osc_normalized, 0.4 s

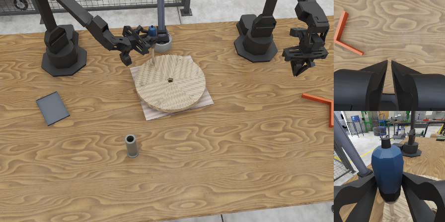R 151 -49 954, -50 80 -35, 85 53 0, 31. L 400 469 957, 10 0 -100, -1 -100 -1, 6. Camera 1031 -111 1744, -54 8 -84, 11 99 2

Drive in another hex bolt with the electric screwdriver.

[-0.002, -0.001, -0.012, 0.005, -0.002, -0.001, 0.36, 0.000, 0.000, 0.000, 0.000, 0.000, 0.000, 0.81]
